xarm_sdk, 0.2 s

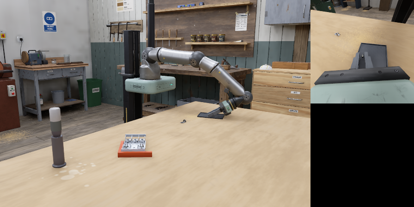R 546 -69 17, -75 -48 -46, -54 84 0, 14. Base. Camera 1258 -1498 430, -60 77 -22, 79 62 0
arm.set_servo_cartesian([545.8, -69.4, 17.4, 179.7, -62.6, -147.3])
arm.set_gripper_position(105)
base.move(0.0, 0.0, 0.0)

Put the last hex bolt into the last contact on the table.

arm.set_servo_cartesian([544.4, -69.2, 15.9, 179.4, -62.2, -147.3])
